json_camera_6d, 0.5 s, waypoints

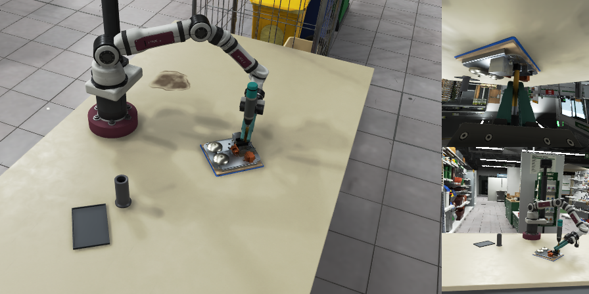R 83 -33 1609, -20 92 -34, 98 18 -11, 10. Camera 1820, 7 -76 -64
{"arm": {"position": [0.083, -0.033, 1.609], "rotation": [0.040, 0.352, 0.935, 0.978, 0.178, -0.108], "gripper": 0.010}}

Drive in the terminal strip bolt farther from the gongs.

{"arm": {"position": [0.087, -0.032, 1.608], "rotation": [-0.093, 0.346, 0.934, 0.995, 0.007, 0.096], "gripper": 0.000}}
